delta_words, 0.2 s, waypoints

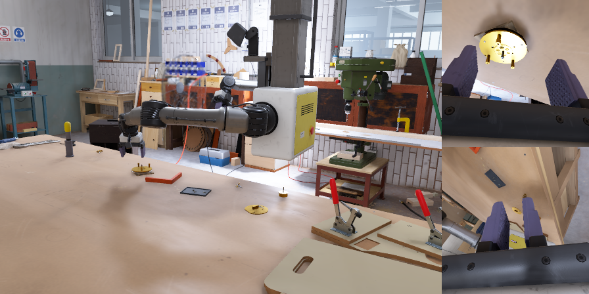R -3 266 2060, -23 80 -55, 68 54 49, 20. L -411 438 1779, 2 97 26, -100 0 8, 86. Base. Camera 557, 0 22 98, 100 -1 0

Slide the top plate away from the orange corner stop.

R near 1 tipaway 0 L near 1 tipaway 0 B500500458
